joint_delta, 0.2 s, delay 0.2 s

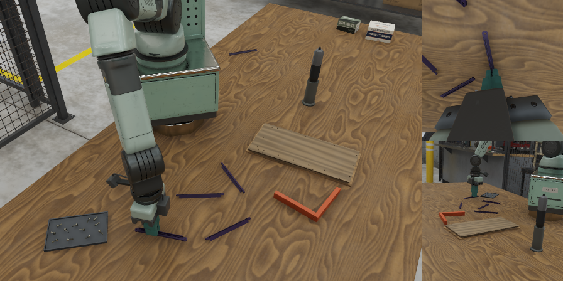R joints 24 59 15 101 -31 25 -51, 469 -137 35, 0 0 -100, 89 -45 0, 3. Camera 1068 -148 809, -74 19 -65, 24 97 1

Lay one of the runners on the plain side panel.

R372459463527583495690497
